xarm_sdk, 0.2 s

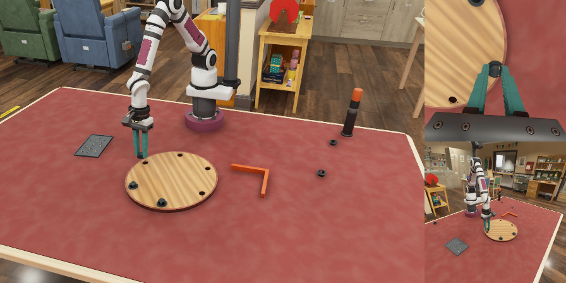R 366 -120 58, 10 -2 -99, -14 -99 1, 21. Camera 1225 368 724, -81 -22 -54, -27 96 1
arm.set_servo_cartesian([366.0, -119.6, 58.3, 179.5, -6.1, -8.1])
arm.set_gripper_position(221)

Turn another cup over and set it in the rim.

arm.set_servo_cartesian([359.3, -111.9, 42.3, 179.8, -5.5, -10.5])
arm.set_gripper_position(159)
